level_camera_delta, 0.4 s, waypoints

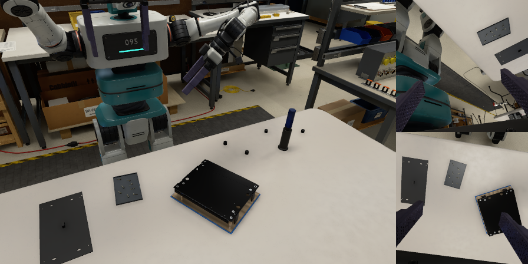R -206 237 744, -1 100 0, 89 0 45, 128. L -33 429 943, -64 77 -8, 2 -9 -100, 128. Base. Camera 782, 1 57 82, 100 -2 0

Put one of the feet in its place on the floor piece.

R500501500 L571535513503507461500
